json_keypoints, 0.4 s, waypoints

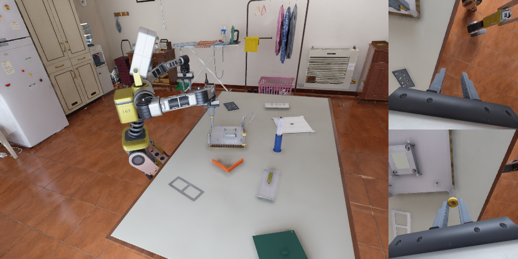R 481 10 123, 0 4 -100, -97 24 1, 23. L 368 231 273, -1 1 -100, -87 50 1, 37. Base. Camera 72 -1347 873, 17 84 -52, 96 -25 -9
{"right": {"points": [481.5, 5.7, 242.6, 502.1, 5.0, 122.5, 460.6, 15.3, 122.9]}, "left": {"points": [369.1, 229.9, 392.7, 343.5, 244.8, 272.9, 393.3, 216.3, 272.5]}, "base": [0.0, 0.0, 0.000]}

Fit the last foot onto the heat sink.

{"right": {"points": [481.1, 7.2, 241.0, 495.5, 8.2, 121.0, 466.6, 15.3, 121.3]}, "left": {"points": [369.1, 229.9, 392.7, 343.6, 244.9, 272.9, 393.4, 216.3, 272.5]}, "base": [-0.2, 0.2, 0.000]}
